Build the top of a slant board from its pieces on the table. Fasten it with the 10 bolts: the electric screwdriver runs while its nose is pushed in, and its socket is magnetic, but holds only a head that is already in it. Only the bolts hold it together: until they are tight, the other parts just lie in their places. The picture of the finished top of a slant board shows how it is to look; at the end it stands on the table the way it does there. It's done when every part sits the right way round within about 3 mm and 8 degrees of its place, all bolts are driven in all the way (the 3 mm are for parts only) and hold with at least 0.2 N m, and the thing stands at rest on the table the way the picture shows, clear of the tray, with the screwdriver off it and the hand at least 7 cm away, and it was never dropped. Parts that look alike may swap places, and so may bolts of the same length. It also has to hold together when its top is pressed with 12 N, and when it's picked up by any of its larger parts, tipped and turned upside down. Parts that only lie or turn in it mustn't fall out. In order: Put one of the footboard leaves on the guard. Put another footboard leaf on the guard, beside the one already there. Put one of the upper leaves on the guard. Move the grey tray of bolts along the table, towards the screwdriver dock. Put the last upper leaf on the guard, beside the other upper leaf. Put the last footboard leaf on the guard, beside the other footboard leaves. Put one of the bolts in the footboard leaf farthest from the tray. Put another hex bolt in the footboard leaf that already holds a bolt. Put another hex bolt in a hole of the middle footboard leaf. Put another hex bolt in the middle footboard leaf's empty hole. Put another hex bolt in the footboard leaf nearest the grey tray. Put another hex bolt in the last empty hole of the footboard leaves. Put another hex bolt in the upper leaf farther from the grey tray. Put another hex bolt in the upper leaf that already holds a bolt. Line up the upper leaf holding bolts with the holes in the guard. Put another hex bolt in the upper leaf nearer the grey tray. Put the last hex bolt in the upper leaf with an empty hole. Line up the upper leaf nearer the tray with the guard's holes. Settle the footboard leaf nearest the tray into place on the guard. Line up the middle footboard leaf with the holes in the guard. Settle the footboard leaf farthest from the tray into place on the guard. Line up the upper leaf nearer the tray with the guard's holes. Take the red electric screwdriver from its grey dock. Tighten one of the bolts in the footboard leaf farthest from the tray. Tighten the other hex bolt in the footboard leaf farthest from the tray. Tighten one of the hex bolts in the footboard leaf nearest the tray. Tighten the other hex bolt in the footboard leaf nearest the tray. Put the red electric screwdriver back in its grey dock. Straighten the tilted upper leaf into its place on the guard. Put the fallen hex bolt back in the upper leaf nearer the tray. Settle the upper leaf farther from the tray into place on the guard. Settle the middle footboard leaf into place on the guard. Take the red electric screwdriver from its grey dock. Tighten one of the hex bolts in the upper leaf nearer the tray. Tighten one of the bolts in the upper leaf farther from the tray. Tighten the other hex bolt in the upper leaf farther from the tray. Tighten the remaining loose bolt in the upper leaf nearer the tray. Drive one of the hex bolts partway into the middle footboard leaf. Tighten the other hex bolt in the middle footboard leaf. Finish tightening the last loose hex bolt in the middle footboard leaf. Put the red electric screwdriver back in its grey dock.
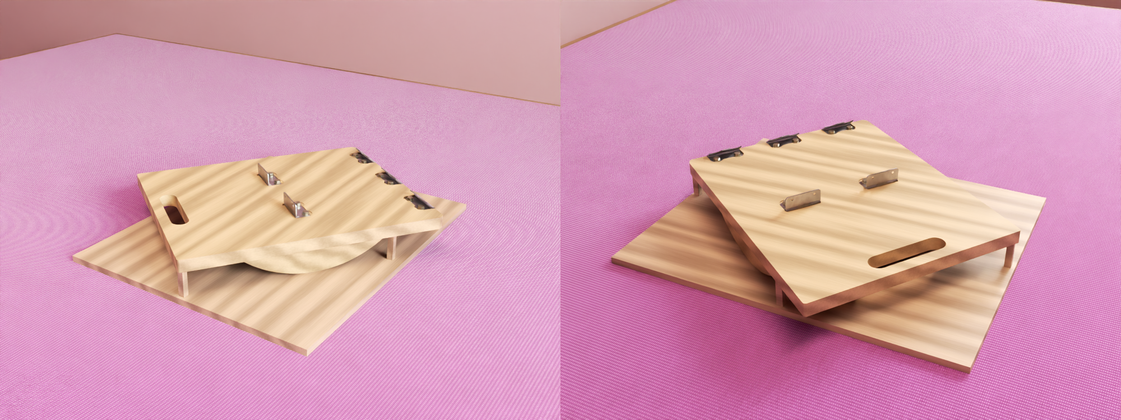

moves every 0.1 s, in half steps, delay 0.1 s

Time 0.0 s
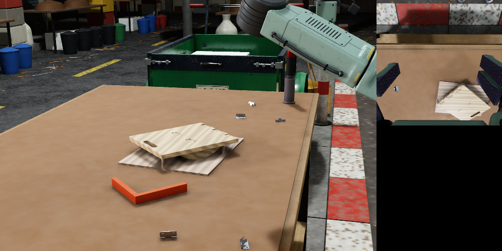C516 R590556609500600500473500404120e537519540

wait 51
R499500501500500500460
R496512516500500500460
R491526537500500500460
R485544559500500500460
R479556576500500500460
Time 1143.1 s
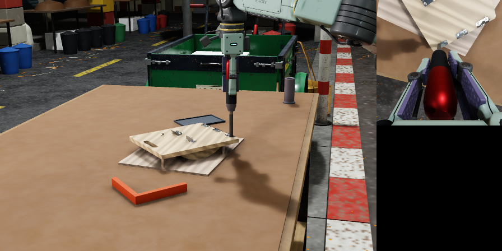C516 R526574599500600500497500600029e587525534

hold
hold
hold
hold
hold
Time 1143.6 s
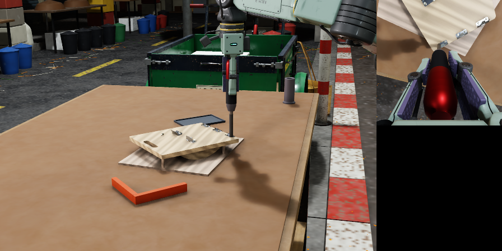C516 R526574599500600500497500600029e587525534

hold
hold
hold
hold
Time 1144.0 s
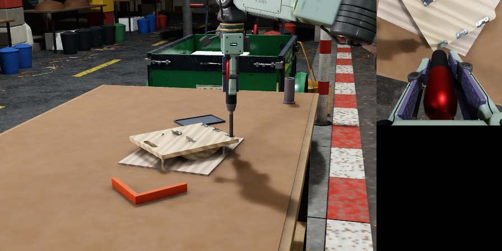C516 R526574599500600500497500600029e587525534

hold
hold
hold
hold
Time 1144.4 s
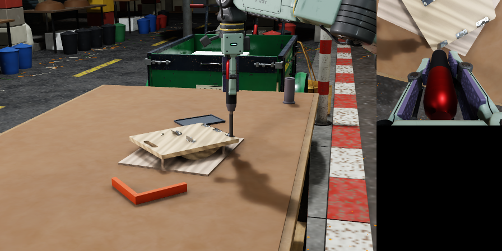C516 R526574599500600500497500600029e587525534

hold
hold
hold
hold
hold
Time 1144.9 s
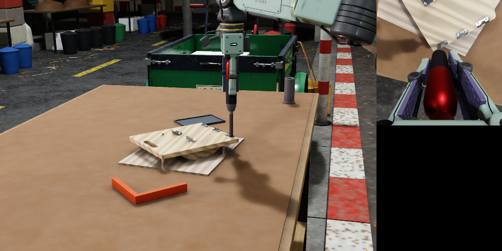C516 R526574599500600500497500600029e587525534

hold
hold
hold
hold
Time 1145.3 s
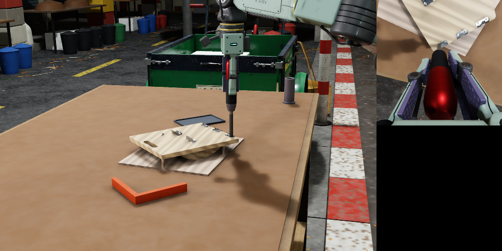C516 R526574599500600500497500600029e587525534

hold
R499510499
R496504496504500496500
R490500490509500492500
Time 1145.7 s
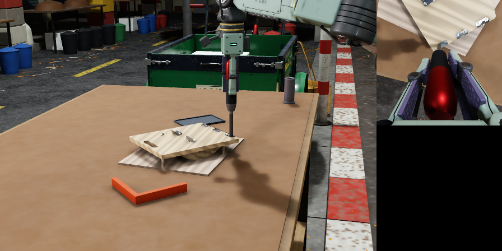C516 R525574599500600500497500600029e587525534

R485500484513500487500
R480502480517500483500
R478506477520500480500
R476510476520500480500
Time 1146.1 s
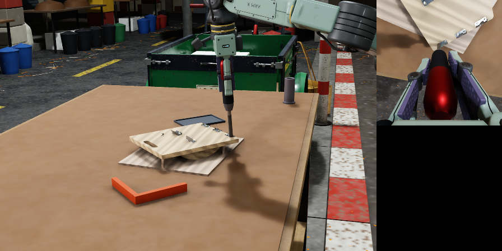C516 R522573595510599510496490599029e586529534

R478512477519500482500e484524504
R480512480517500483500e487510507
R483510483514500486500e490500507
R489508486510500490500
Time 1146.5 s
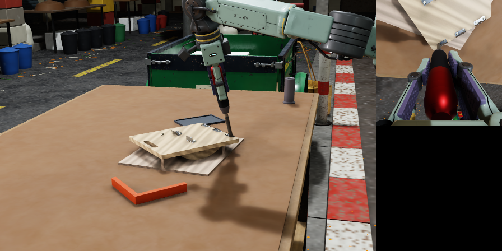C516 R517575590523594523494478597029e583533535

R494506491506500494500
R497504497
R500498500
R500496500
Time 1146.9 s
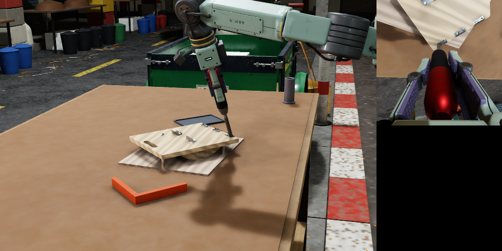C516 R516575589526593527493474596029e581534536

R501490499
R504484501497500503500
R513472510490500510500
R520466520484500515500
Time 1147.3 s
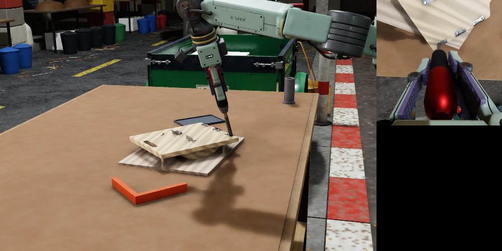C516 R517574589524594525494476597029e582533536

R524470527480500520500
R521476533480500520500
R509482538484500515500e500474514
R497490551489500511500
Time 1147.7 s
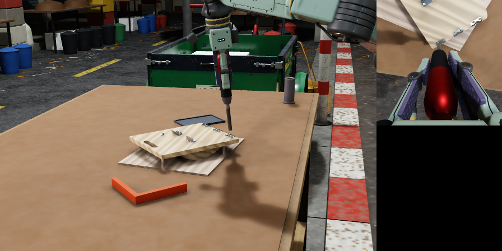C516 R521568595511599511496489599029e586524536

R491498573489500511500
R489498586487500513500
R492498569490500510500
R494498545493500507500
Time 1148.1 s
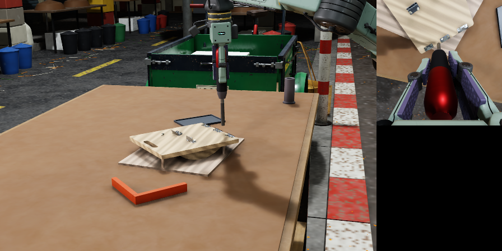C516 R519567611503600502497498600029e581519543

R497498517
hold
hold
hold
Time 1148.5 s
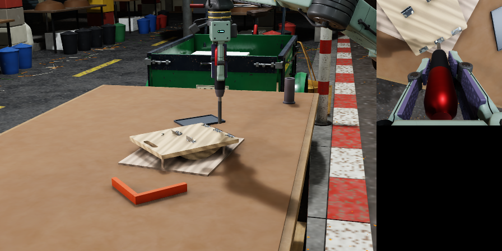C516 R519567614501600500497500600029e578517547

hold
hold
hold
hold
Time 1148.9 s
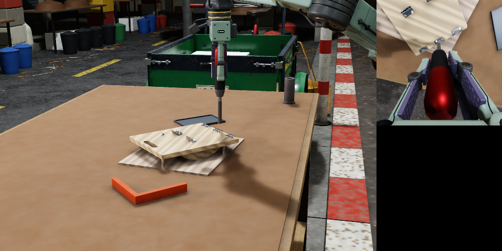C516 R519567614501600500497500600029e578517547

hold
hold
hold
hold
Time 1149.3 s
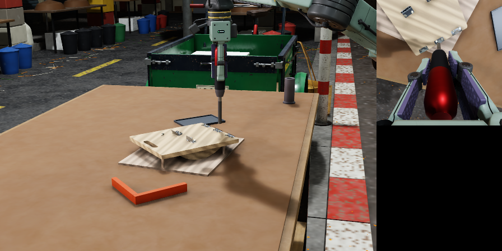C516 R519567614501600500497500600029e578517547

hold
hold
hold
hold
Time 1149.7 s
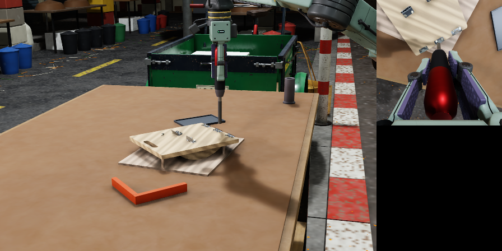C516 R519567614501600500497500600029e578517547

hold
hold
hold
hold
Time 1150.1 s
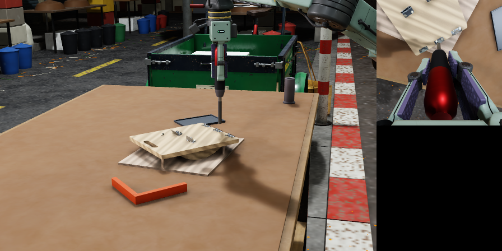C516 R519567614501600500497500600029e578517547

hold
hold
hold
hold
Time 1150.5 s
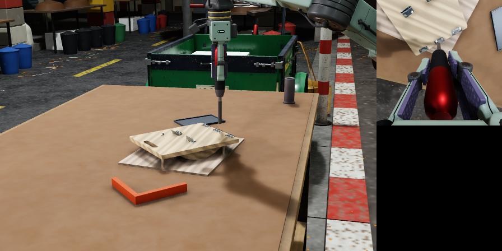C516 R519567614501600500497500600029e578517547

hold
hold
hold
hold
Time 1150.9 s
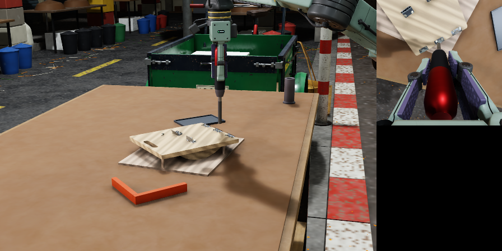C516 R519567614501600500497500600029e578517547

hold
hold
hold
hold
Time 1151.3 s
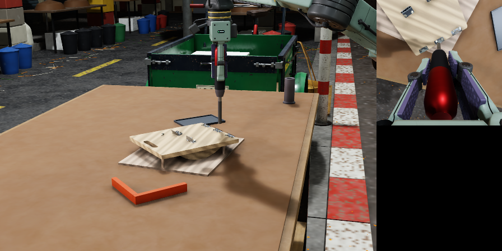C516 R519567614501600500497500600029e578517547

hold
hold
hold
hold
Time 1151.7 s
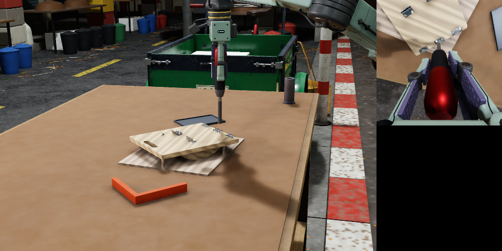C516 R519567614501600500497500600029e578517547

hold
hold
hold
hold
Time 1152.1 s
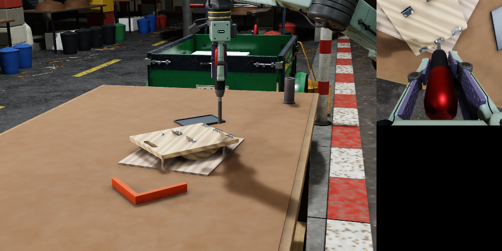C516 R519567614501600500497500600029e578517547

hold
hold
hold
hold
